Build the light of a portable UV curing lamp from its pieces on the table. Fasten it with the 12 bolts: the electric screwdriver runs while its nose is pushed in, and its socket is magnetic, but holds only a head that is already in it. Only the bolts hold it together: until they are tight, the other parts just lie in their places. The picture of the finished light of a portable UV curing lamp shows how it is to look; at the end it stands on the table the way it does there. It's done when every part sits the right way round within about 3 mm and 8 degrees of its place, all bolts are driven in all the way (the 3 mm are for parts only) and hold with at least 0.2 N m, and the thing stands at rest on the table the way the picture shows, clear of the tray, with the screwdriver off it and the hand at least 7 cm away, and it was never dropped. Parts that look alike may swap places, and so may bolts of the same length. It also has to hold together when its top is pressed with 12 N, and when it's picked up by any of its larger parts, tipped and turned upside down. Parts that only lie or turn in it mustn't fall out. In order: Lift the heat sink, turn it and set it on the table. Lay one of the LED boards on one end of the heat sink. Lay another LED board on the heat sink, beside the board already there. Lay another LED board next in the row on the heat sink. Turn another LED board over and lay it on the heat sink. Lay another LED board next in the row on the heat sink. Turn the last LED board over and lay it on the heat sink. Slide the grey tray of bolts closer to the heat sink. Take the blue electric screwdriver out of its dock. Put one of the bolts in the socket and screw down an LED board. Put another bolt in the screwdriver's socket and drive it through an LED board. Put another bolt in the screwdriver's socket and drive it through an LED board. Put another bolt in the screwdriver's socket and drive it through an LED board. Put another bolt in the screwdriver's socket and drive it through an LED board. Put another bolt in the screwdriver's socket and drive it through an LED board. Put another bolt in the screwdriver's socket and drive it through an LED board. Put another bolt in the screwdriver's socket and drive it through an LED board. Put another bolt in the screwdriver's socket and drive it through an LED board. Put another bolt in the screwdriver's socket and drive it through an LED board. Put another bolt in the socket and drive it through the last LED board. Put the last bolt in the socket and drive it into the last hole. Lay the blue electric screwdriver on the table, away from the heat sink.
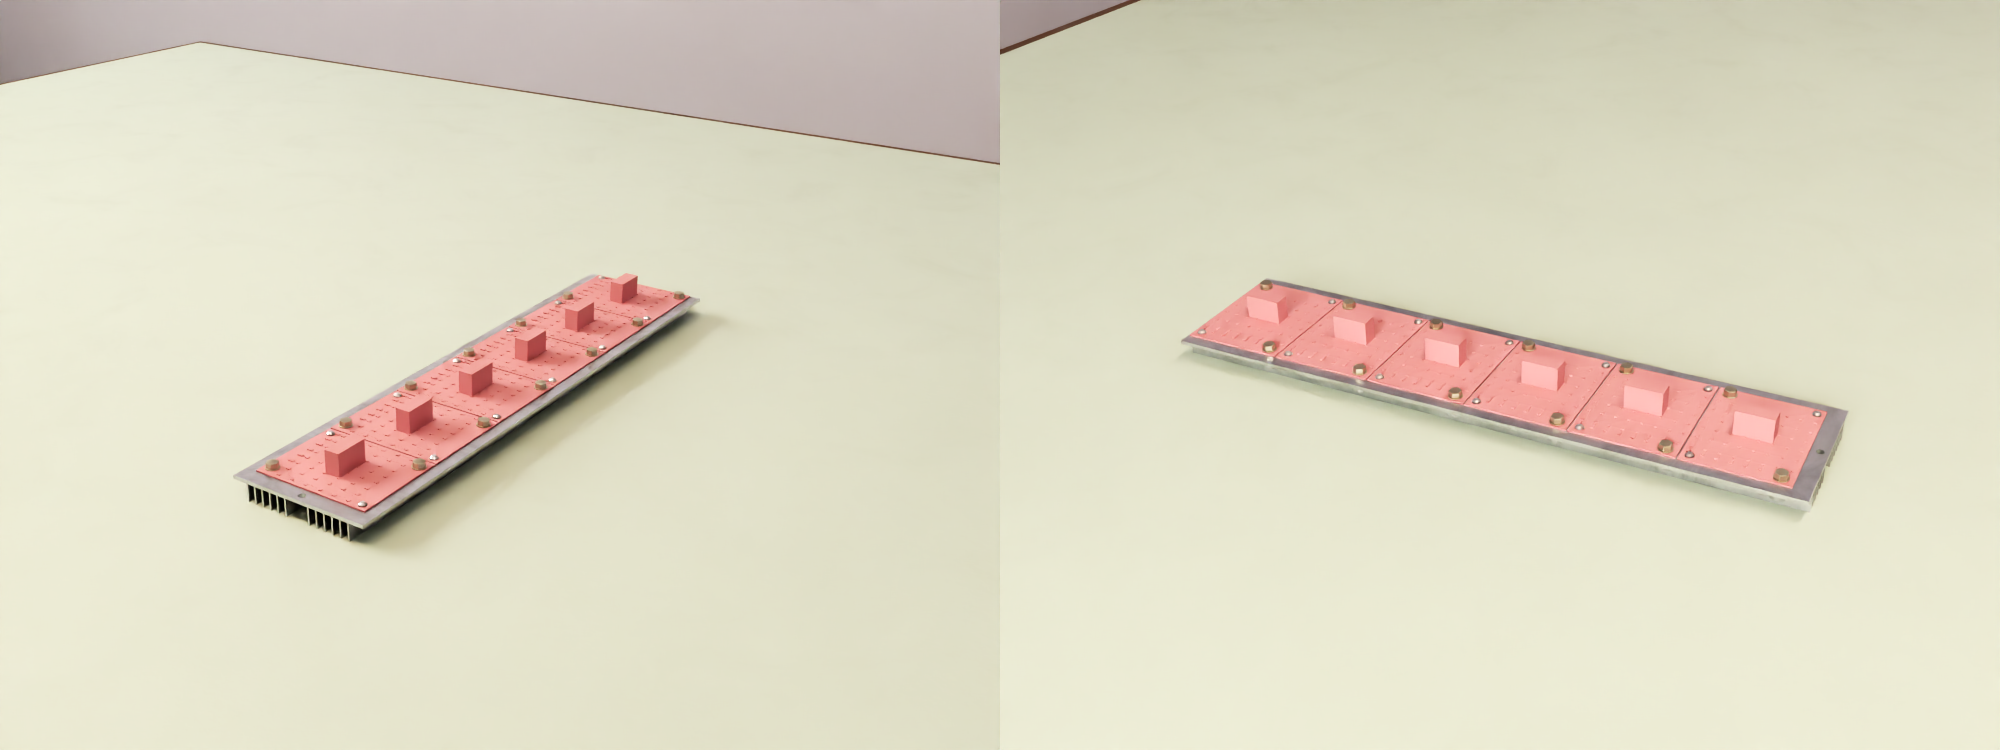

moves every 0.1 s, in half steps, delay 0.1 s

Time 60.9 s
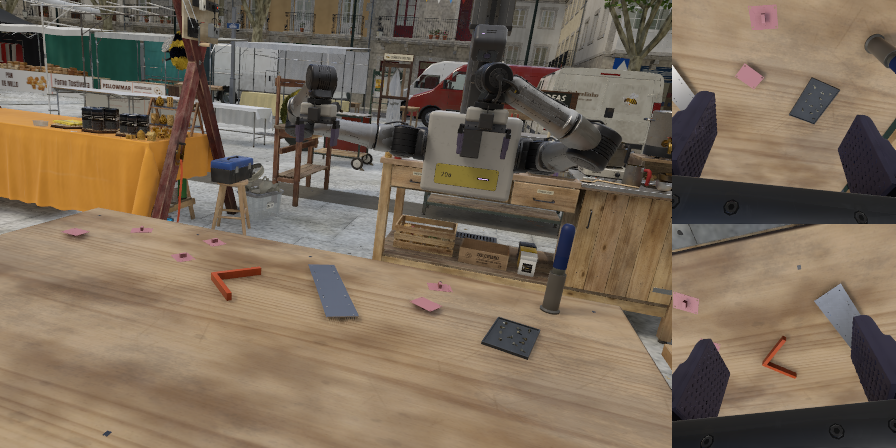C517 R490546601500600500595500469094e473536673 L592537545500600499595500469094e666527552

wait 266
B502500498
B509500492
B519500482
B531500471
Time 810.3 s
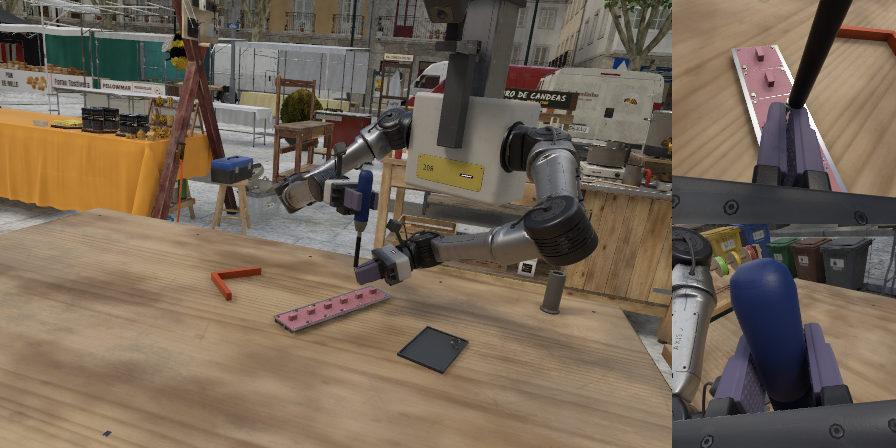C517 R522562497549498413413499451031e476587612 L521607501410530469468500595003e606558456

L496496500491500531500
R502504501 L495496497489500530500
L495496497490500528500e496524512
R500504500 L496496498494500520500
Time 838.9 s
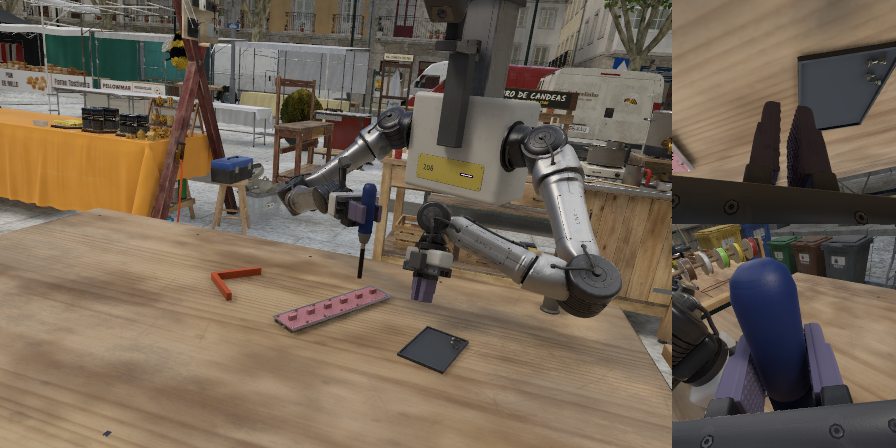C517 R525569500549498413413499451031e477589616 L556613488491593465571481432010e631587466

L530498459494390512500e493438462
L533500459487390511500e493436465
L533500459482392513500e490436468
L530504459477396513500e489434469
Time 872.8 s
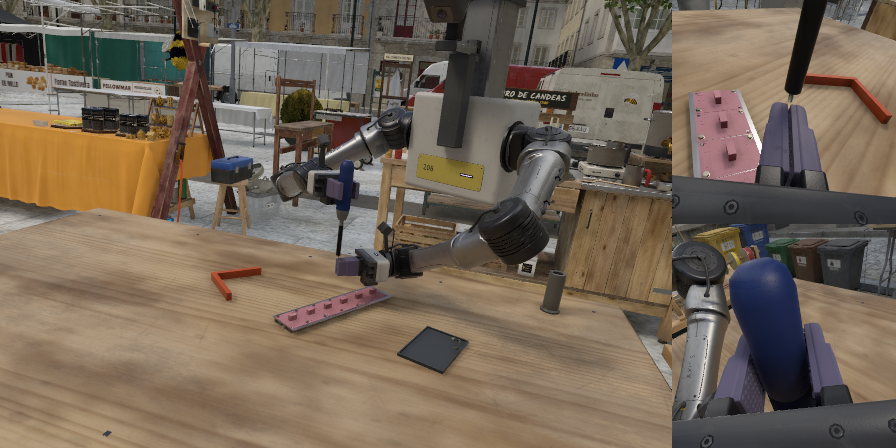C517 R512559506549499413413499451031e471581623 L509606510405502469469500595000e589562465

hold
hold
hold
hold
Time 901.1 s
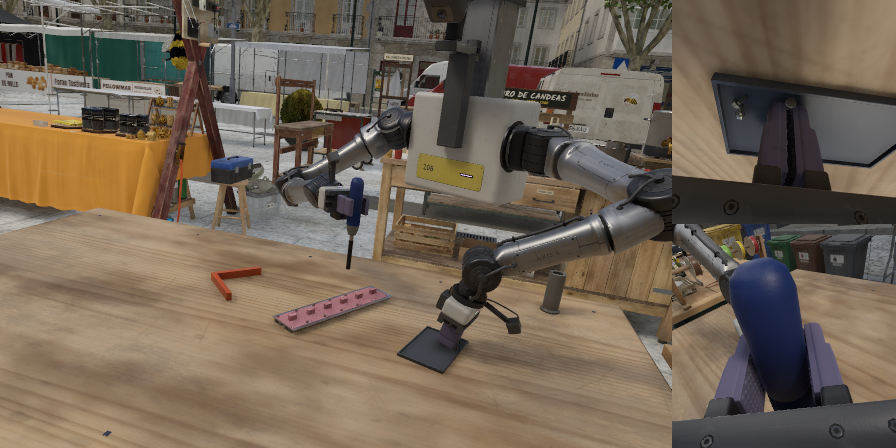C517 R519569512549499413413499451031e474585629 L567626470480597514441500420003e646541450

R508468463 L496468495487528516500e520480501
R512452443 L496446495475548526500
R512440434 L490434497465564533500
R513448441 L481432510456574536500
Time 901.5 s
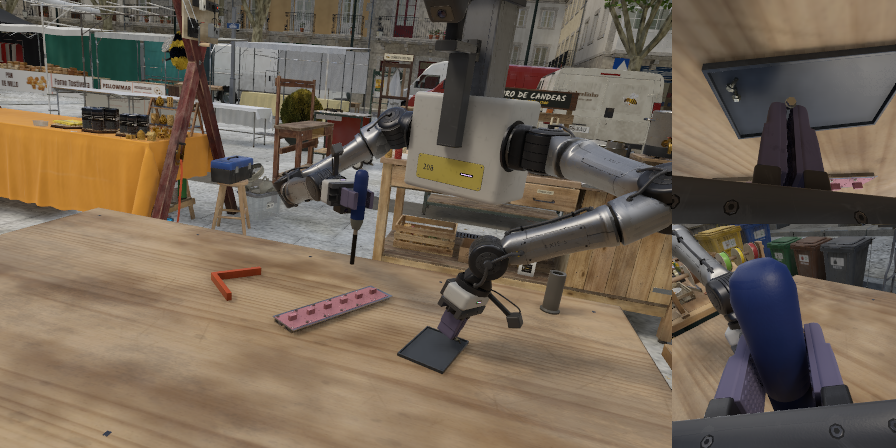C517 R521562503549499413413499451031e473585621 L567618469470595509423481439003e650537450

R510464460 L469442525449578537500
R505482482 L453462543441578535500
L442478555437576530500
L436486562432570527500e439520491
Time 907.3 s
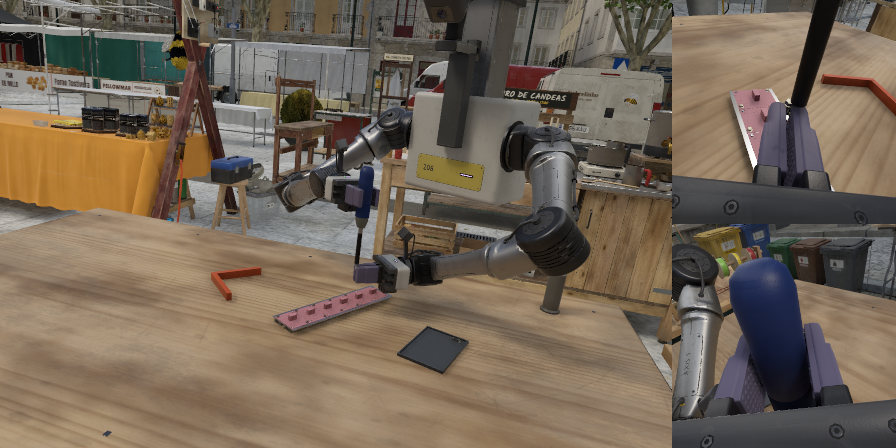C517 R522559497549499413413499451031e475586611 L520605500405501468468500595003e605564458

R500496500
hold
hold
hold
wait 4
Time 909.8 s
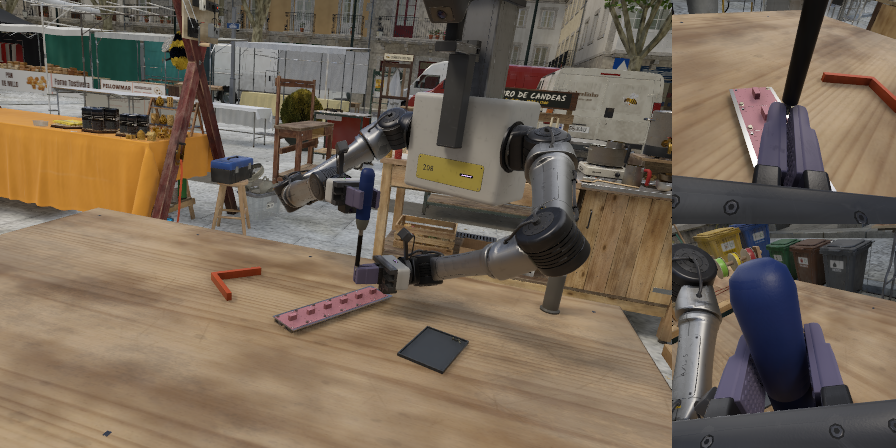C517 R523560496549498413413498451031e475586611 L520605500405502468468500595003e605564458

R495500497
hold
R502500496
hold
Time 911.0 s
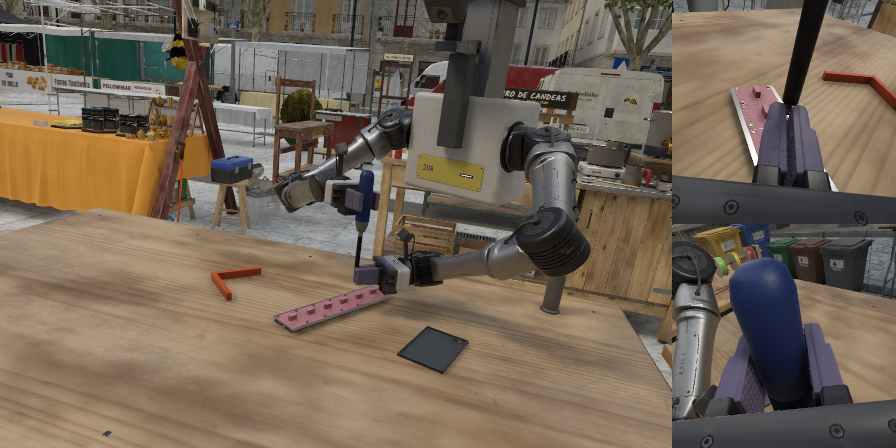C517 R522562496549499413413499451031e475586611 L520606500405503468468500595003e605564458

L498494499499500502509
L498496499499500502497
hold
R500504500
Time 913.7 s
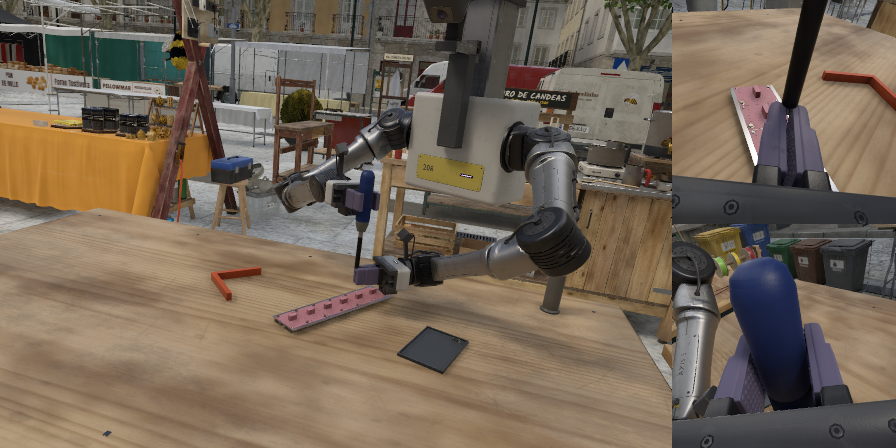C517 R523562496549498413413499451031e475586610 L520606500405503468468500595003e605564458

hold
hold
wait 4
L502502501
L510502503499502497500
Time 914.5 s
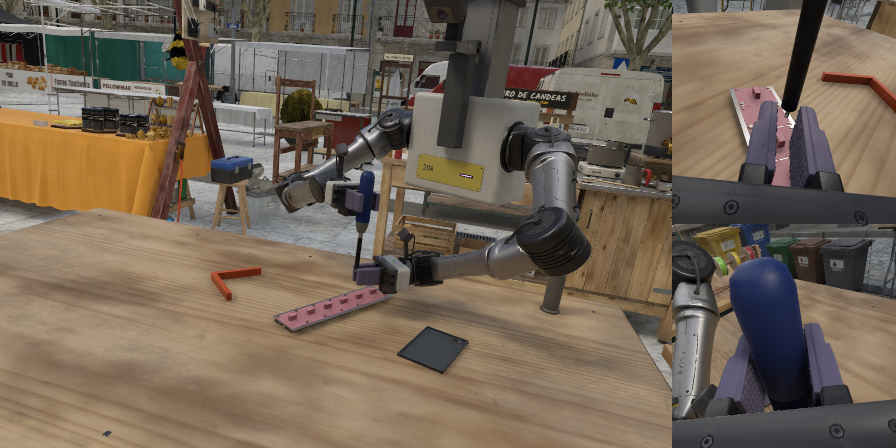C517 R523562496549498413413499451031e475586610 L520606500405502468468500595014e605564458

R502500501 L519502507502504492500
R504506505 L532504512503508486500
R509514509 L545510521504512479500e539492486
R518528518 L563524531506518471500e556496484
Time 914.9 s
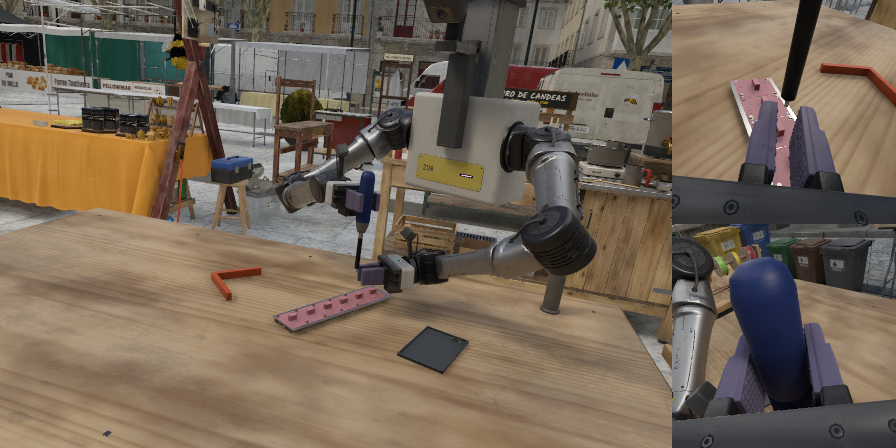C517 R523562496549498413413499451031e476586611 L524606501405508471471501596014e608563457

R526540527 L574536539507522465500e566502485
R533550533 L574542539507522465500e564506490
R534552534 L566540537507520470500e556508496
R531552532 L549530528505514478500e547510500
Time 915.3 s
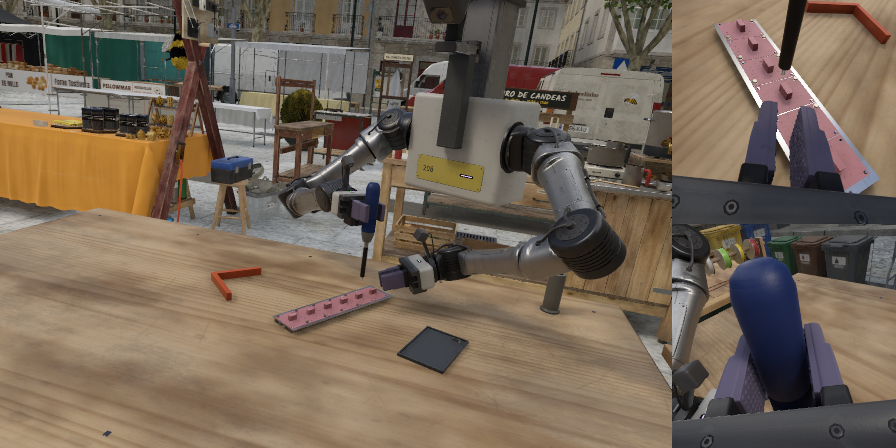C517 R528570501549498413413499451031e479592616 L538612508406530485485502599014e620563454

R525548529 L531520518504510484500
R520536522 L513510509
R513522514 L504504502499502497500
R506508505
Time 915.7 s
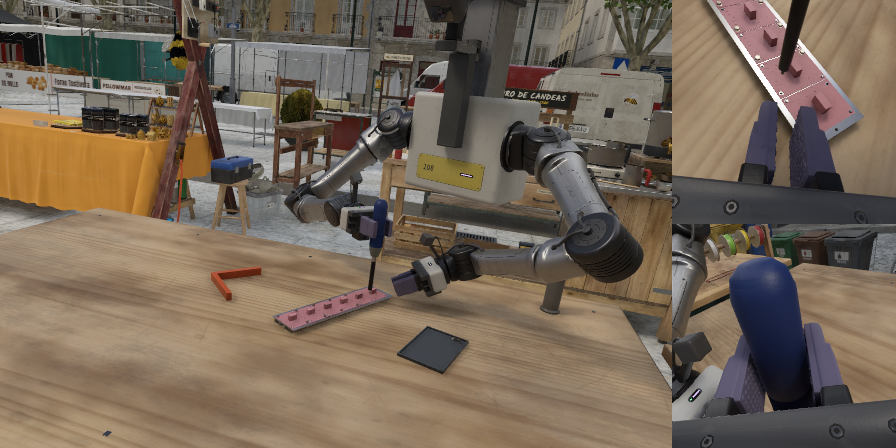C517 R533580507549498413413499451031e483597623 L545617513409542493492500600014e627564454

hold
hold
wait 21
L498500499500500500486
R503502499 L492498494500504500500
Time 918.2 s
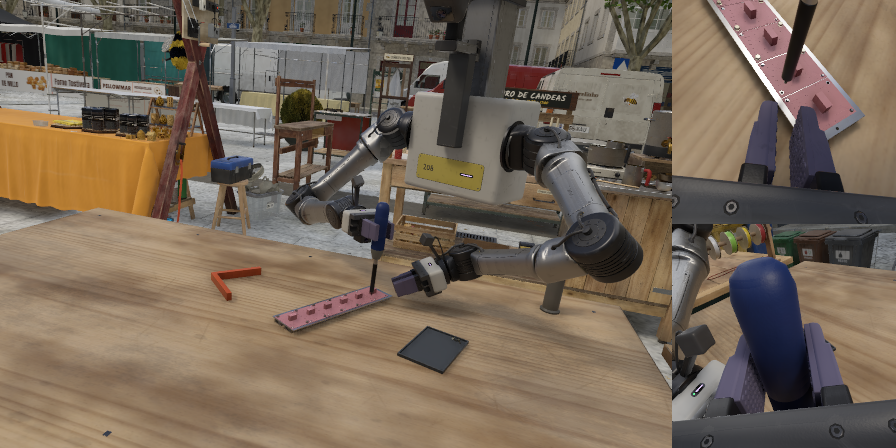C517 R534581508549498413413499451031e484598624 L545617513409542493492501600014e627564454

R505504498 L481496488501508498500
R505508498 L466490473500514496500
R501510498 L448484457498522495500
R499510497 L431482451498528495500
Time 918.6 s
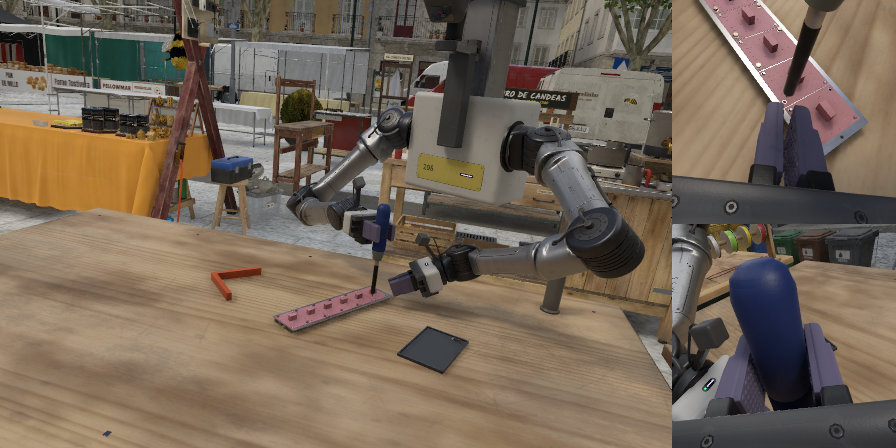C517 R535582508549498413413499451031e485599624 L542616510410543498498500600001e626560453

R499508497 L419484453499532493500
R500506500 L414490466499532493500
R499504502 L415494478499532493500
R497504501 L415498490500530496500
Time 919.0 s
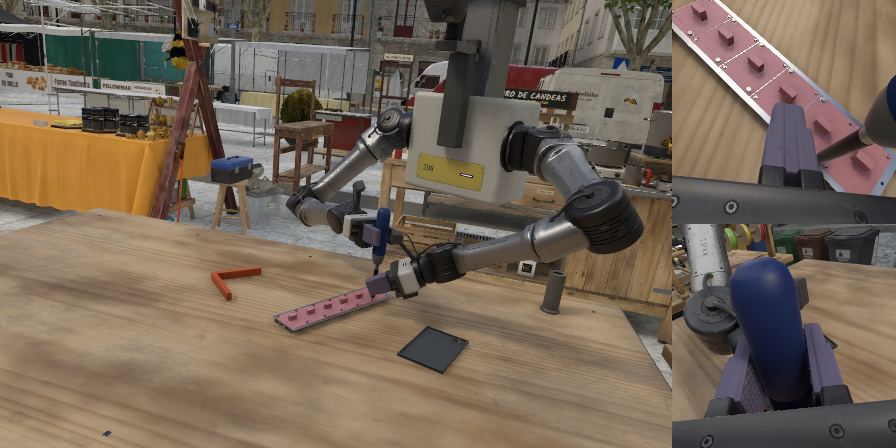C517 R535584508549498413413499451031e484598624 L526613501413547517519501598000e619548451

R498502499 L414498491499528497500
L424510494499526497500
R503500499 L439520495501520498500
R505500503 L463530497501512498500
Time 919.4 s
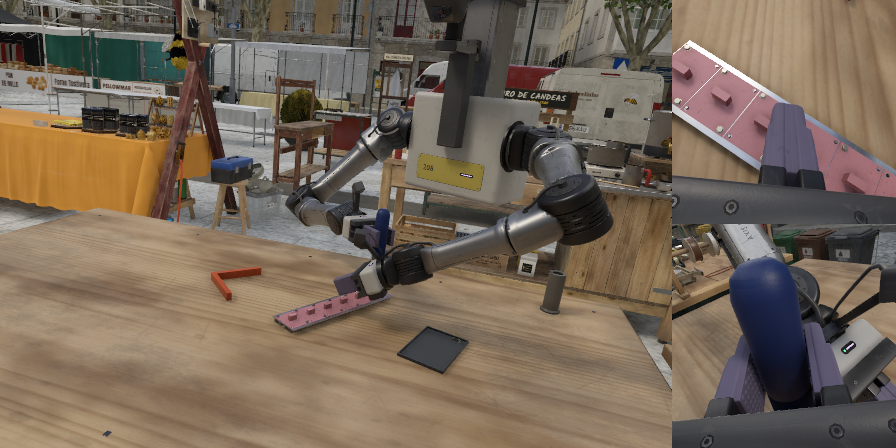C517 R535585508549498413413499451031e484598624 L508614499420549534539501592000e608548453

R504500505 L485528499
R500500504 L498522499
R497500501 L501514498500500500500
R496500498 L501508498
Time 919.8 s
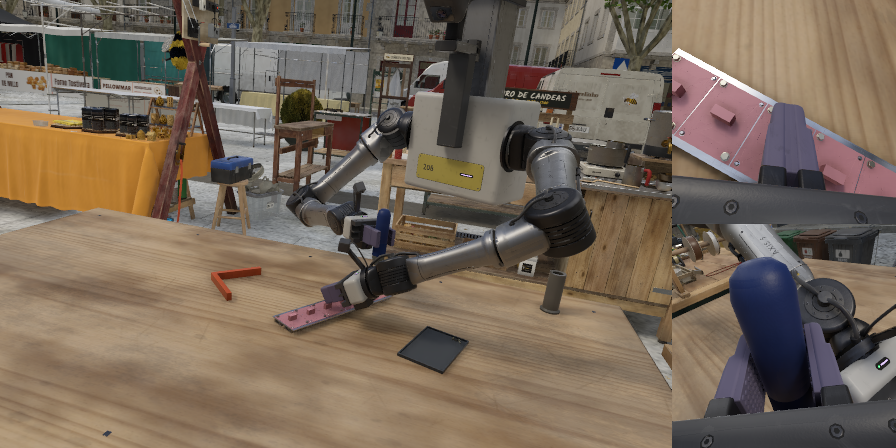C517 R535585508549498413413498451031e484598624 L503619498422550539545500590000e605554455

R496500495
hold
R502500496
R503500499
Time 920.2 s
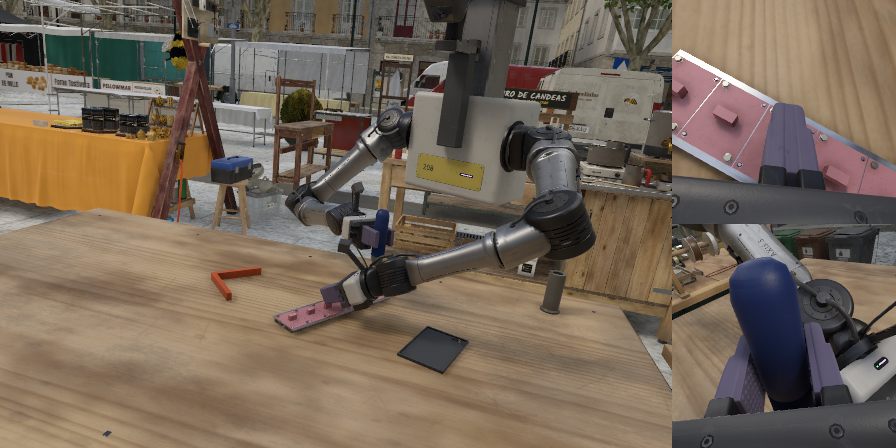C517 R535585507549498413413499451031e484597624 L503619498422549539545500589000e605555455

R503502504
R500500504497500501500
R501500503
hold
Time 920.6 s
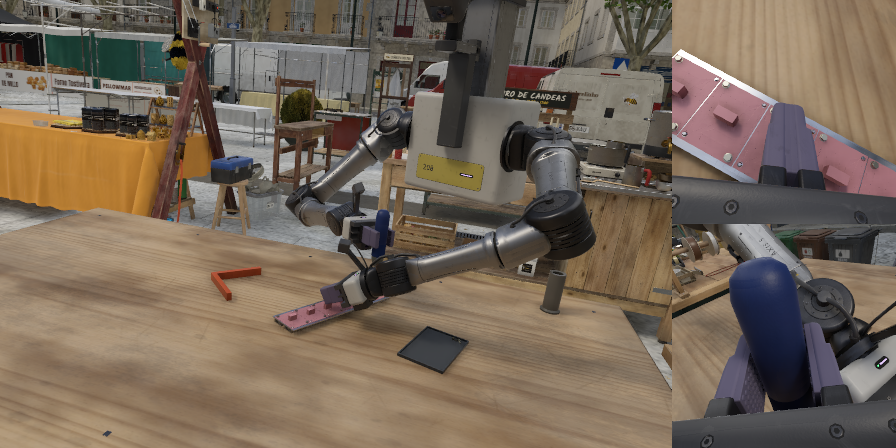C517 R535585508549498413413498451031e484598624 L503619498422549539545500589000e605555455

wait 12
R501502503
R502504501
hold
R502504501
R503504504
R500504504
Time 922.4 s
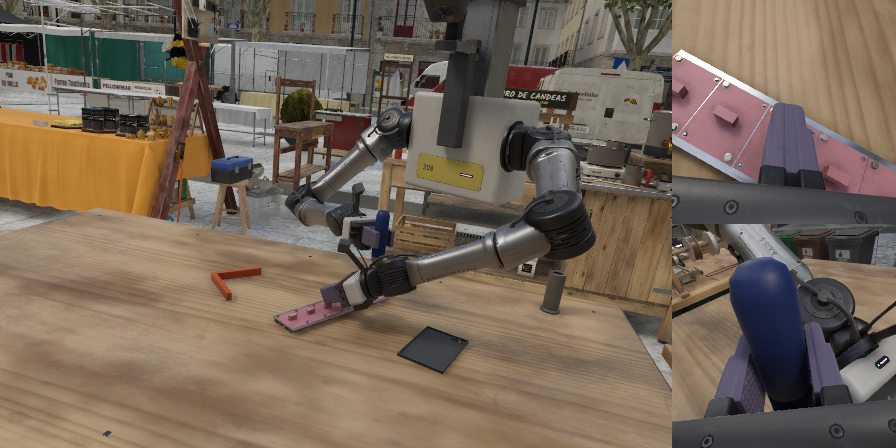C517 R535586508549498413413498451031e484598624 L503619498422549539545500589000e605555455

R498504504
R497504501
R499504497
R504504497
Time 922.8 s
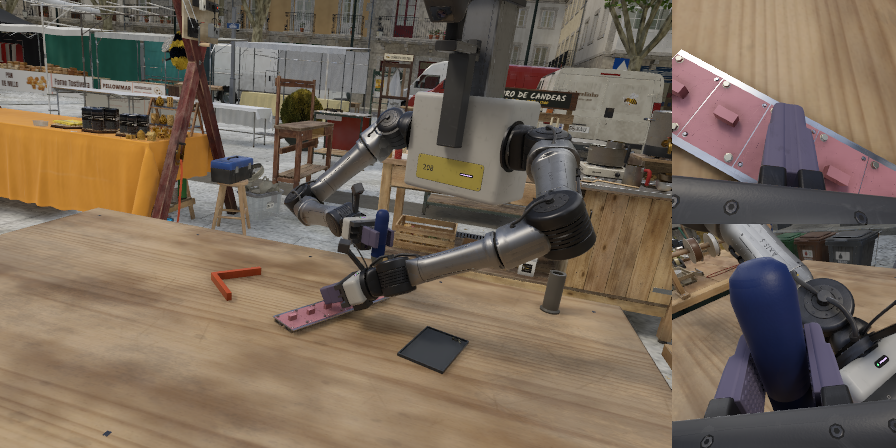C517 R535586508549497413413498451031e483597624 L503619498422549539545500589000e605555455

R507504499
R505504503
R503502506
R500502504
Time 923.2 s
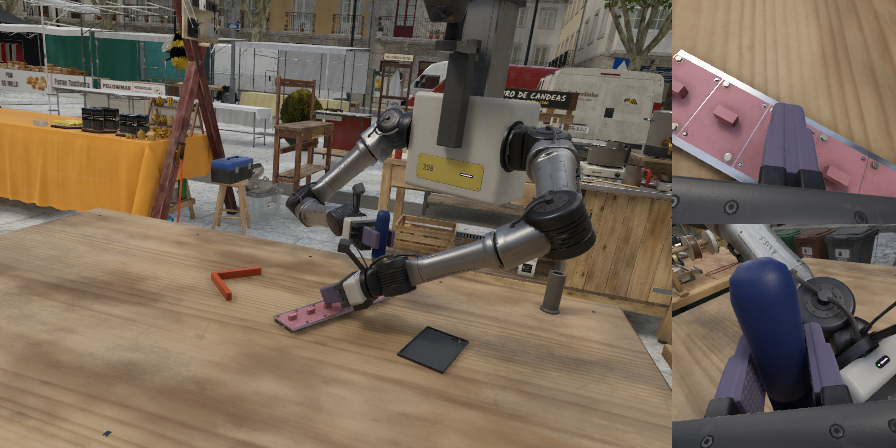C517 R535586508549498413413498451031e484598624 L503619498422549539545500589000e605555455

R499506502
R498508499
R500508500
R500508500
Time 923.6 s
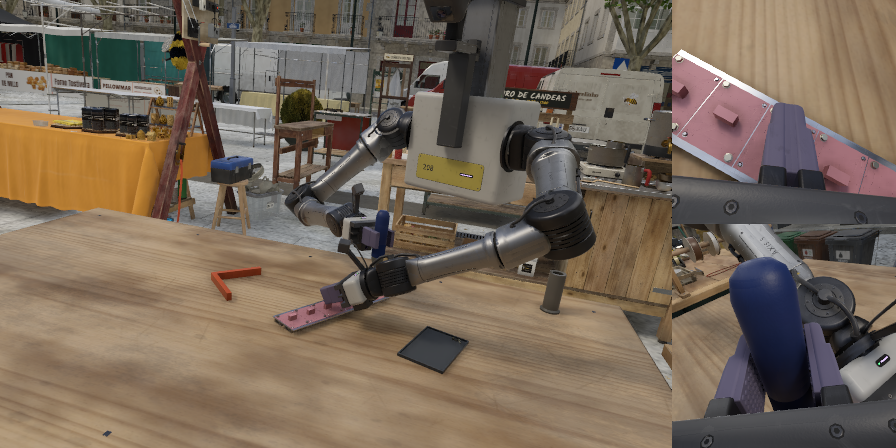C517 R535586508549498413413498451031e483597624 L503619498422549539545500589000e605555455

R502510501
R502510501
R502510501
hold
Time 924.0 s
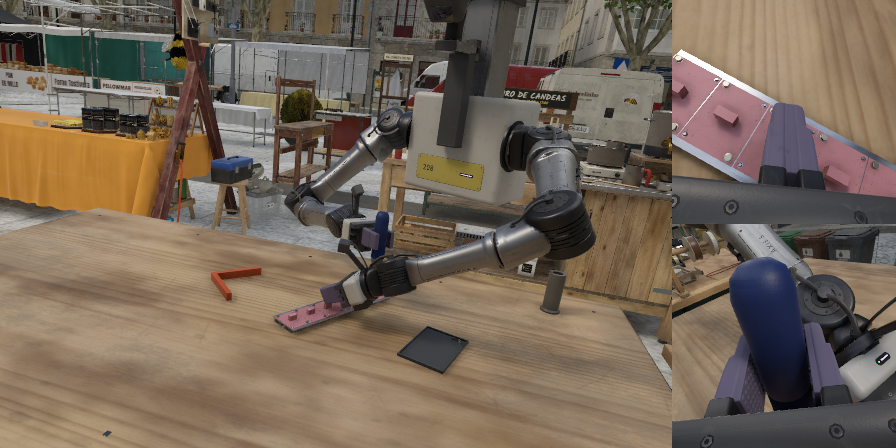C517 R535587508549498413413499451031e483597624 L503619498422549539545500589000e605555455

hold
hold
hold
R502510501
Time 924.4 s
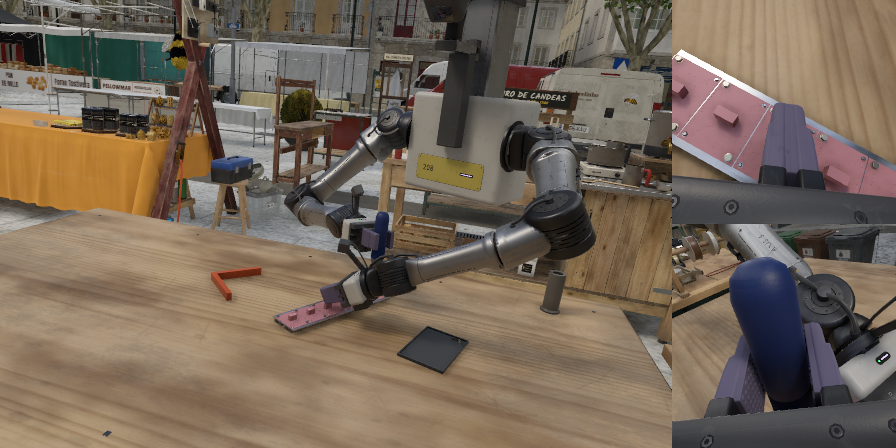C517 R535587508549498413413499451031e483597624 L503619498422549539545500589000e605555455

hold
hold
R502510501
hold
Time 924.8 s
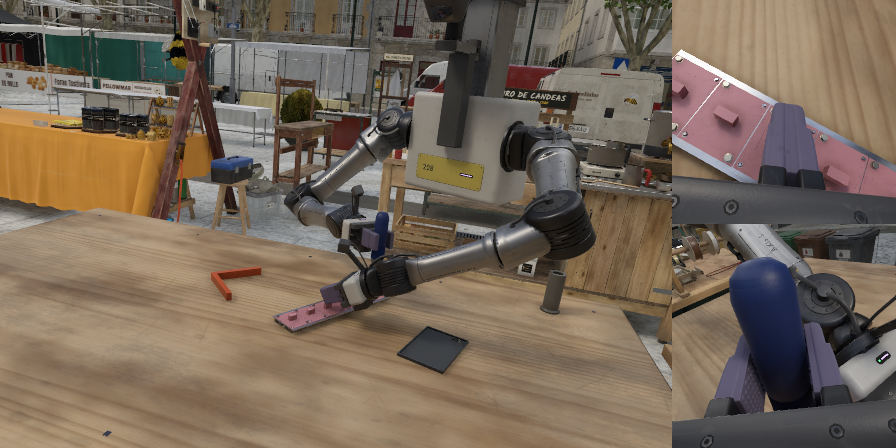C517 R535587508549498413413499451031e483597624 L503619498422549539545500589000e605555455

hold
hold
hold
hold
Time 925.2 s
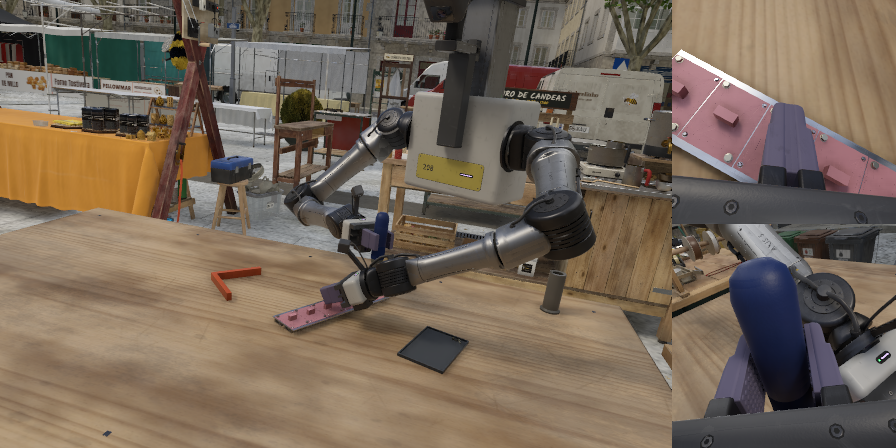C517 R535587508549498413413499451031e483597624 L503619498422549539545500589000e605555455

hold
hold
hold
hold
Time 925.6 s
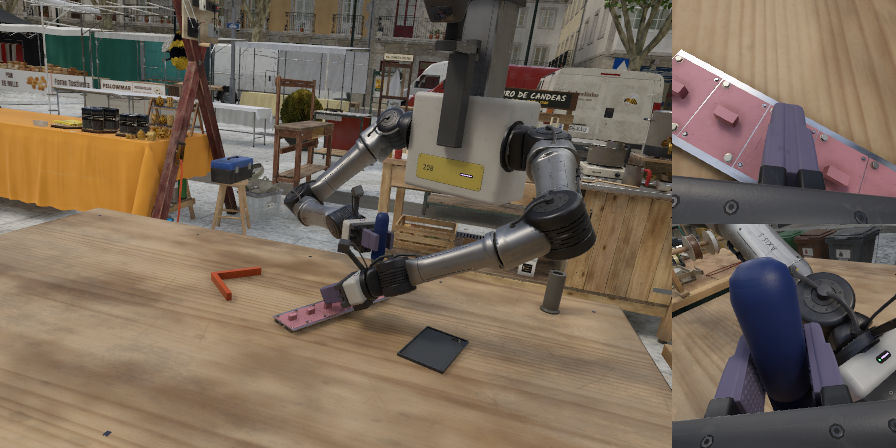C517 R535587508549498413413499451031e483597624 L503619498422549539545500589000e605555455

R502508501
R500508500
hold
R500510500
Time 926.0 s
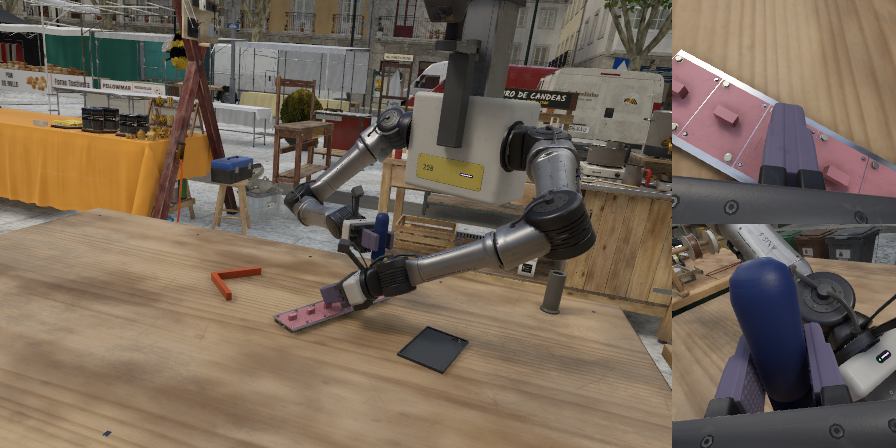C517 R535587508549498413413499451031e483596624 L503619498422549539545500589000e605555455

hold
hold
hold
hold
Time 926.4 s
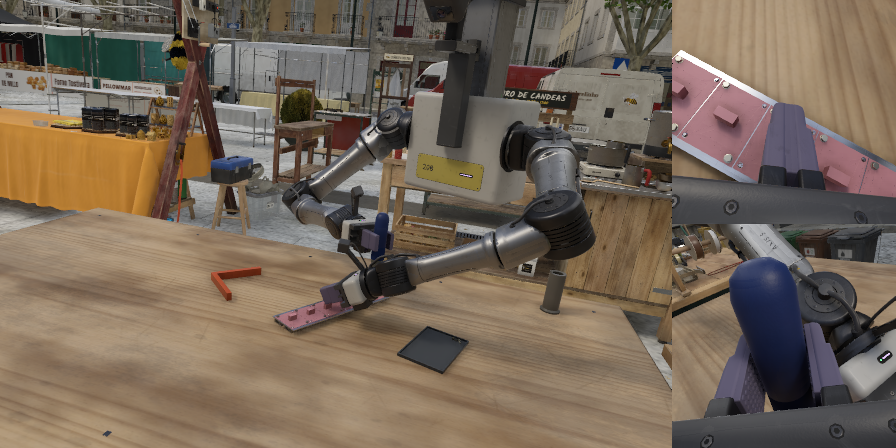C517 R535587508550498413413499450031e481595624 L503619498422549539545500589000e605555455

hold
hold
R502510501
hold
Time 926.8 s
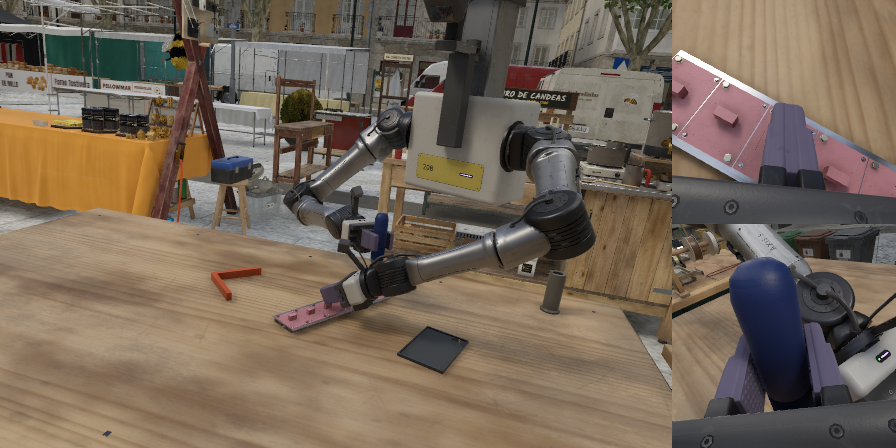C517 R534587508549497413413499451031e482596624 L503619498422549539545500589000e605555455

hold
hold
hold
hold
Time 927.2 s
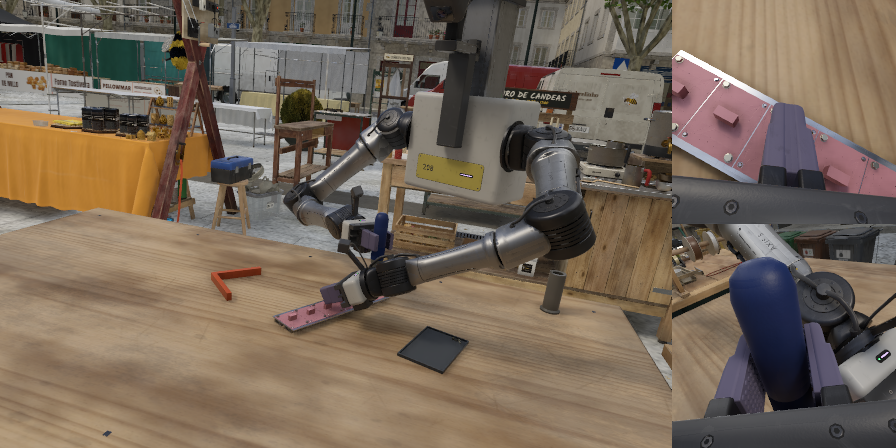C517 R535587508549497413413499451031e482596624 L503619498422549539545500589000e605555455

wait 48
R502506501
R500498500
R499484502
R499470502
R499452502
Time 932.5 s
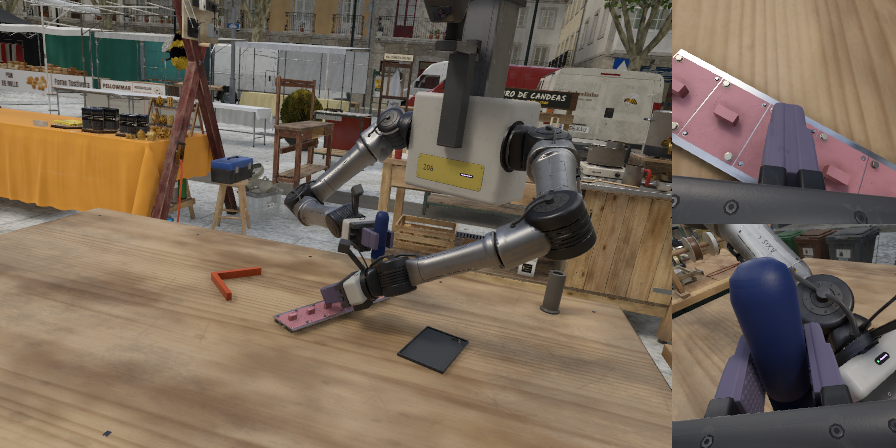C517 R535586508549498413413499451031e483597624 L503619498422549539545500589000e605555455

R500438500
R503432499 L502504501501498498500
R503442499e501502480 L503488499504490500500
R501460498 L505470496508478502514
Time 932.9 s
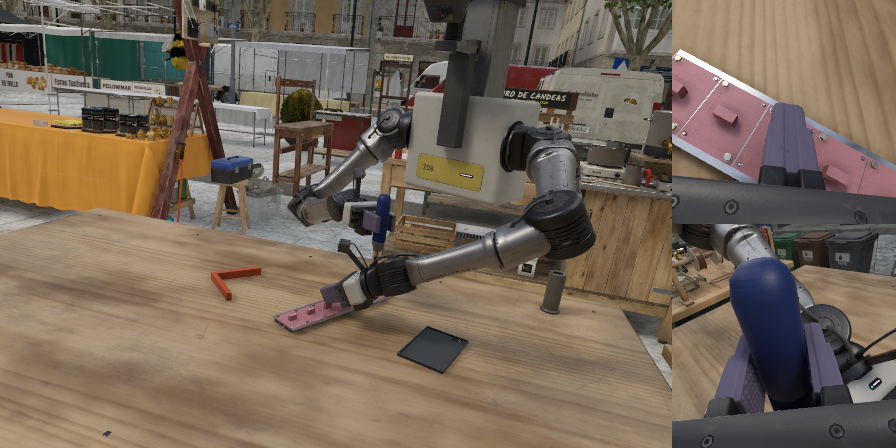C517 R534575508549498413413498451031e486600622 L503619498422549539544500590000e605555455

R500478500 L515454488512458504507
L537456476515440501500
R500500500 L571476467515430492500
L596496460516428481500
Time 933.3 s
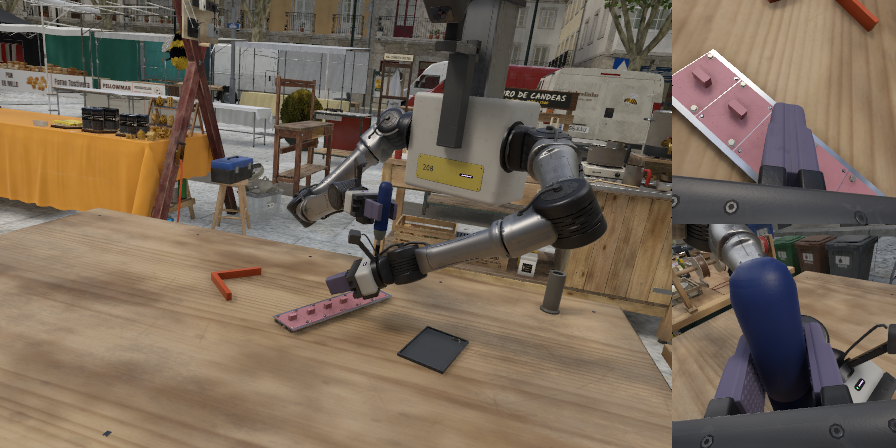C517 R534569508549498413413498451031e486599620 L507611496413546520518493598002e608548453

L607506459516430470500
L611508461516438461500
L608508466515448454500e537462490
L604510469518456448500e539462491
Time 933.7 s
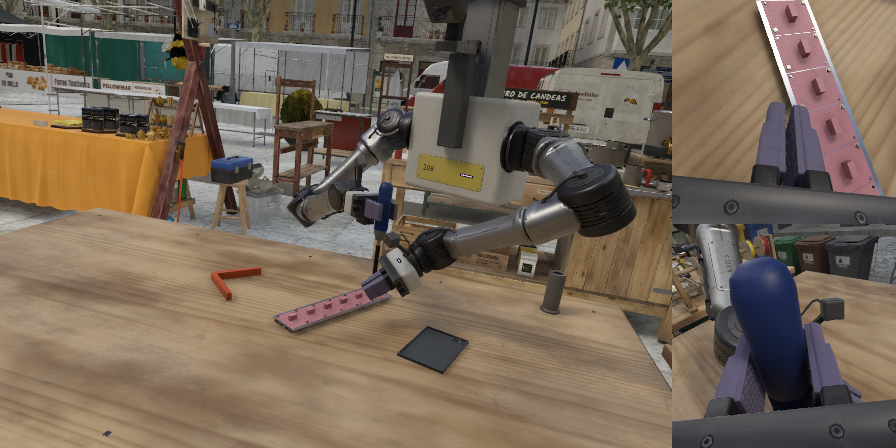C517 R535569508549498413413498451031e486599620 L528611488423561484468483593004e617540450

Re500498500 L600508473521466443500e544464494
L596502476523476442500e543458495
Re501494503 L593500478525484443500e547466495
L590504479527490444500e546472499
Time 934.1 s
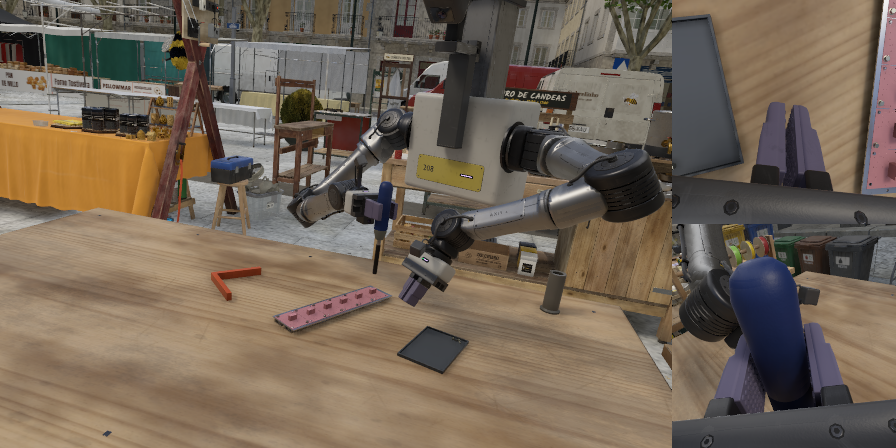C517 R535569508549498413413498451031e486599620 L550612483457588479440490579004e626532449

L589502481530498443500e550488499
L588498483533504445500
L582506486536510449500
L569518489531512458500
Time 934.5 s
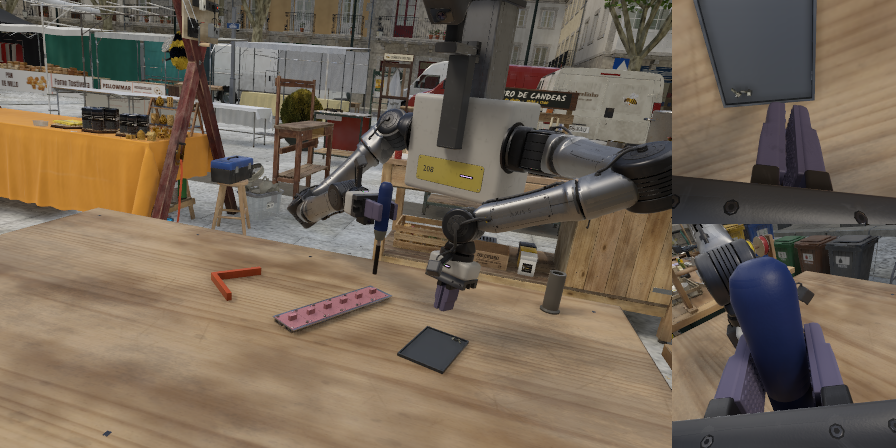C517 R535569508549498413413498451031e486600620 L569612479495600498435499576004e636529448

L545536496519508476500e509524500
Re500496500 L524548501e507540499
L510542503501500498500e506540501
Re501492503 L503526499
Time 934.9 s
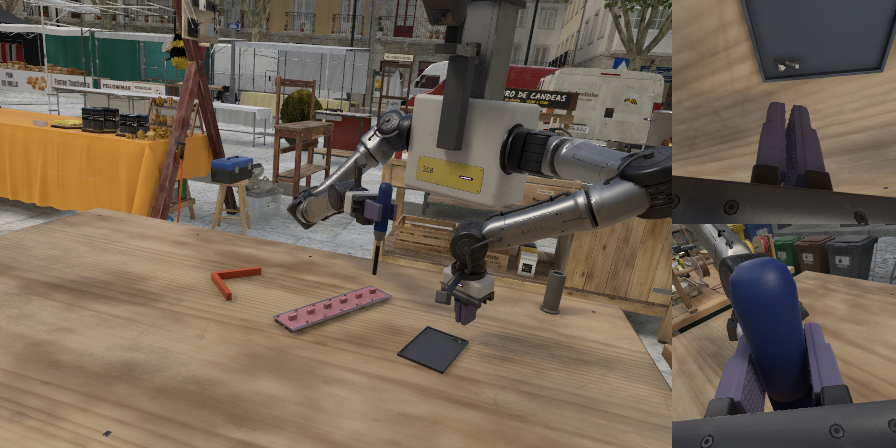C517 R535570508549498413413498451031e486601620 L580618478515598512439499580004e639533448

hold
L501504498
hold
hold
